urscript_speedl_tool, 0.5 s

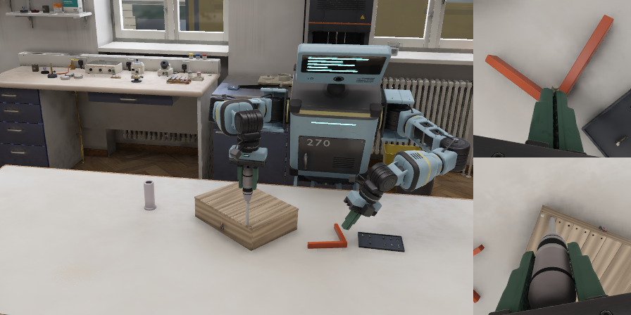R 40 653 1430, 0 100 0, -97 0 25, 33. L 374 814 1461, -45 89 8, 85 40 34, 2. Base. Camera 1643, 0 37 93, 100 -1 0

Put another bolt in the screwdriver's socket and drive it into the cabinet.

speedl(in_tool([0.001, 0.001, 0.003, 0.00, 0.00, 0.00]), a=5) # right
rq_move(255) # right
speedl(in_tool([0.133, -0.211, 0.071, 0.39, 0.52, -0.98]), a=5) # left
rq_move(255) # left
set_base([0.000, 0.000, 0.000])
